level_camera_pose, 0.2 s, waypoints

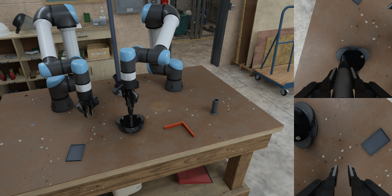R -327 675 951, 0 100 1, -64 1 -77, 24. L -101 629 968, -1 100 -5, -64 3 77, 34. Camera 825, -1 52 85, 100 1 0
R418669488500600501436501423024 L475657492499600495436503577034

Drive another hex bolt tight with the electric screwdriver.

L475659492499600495436503577024
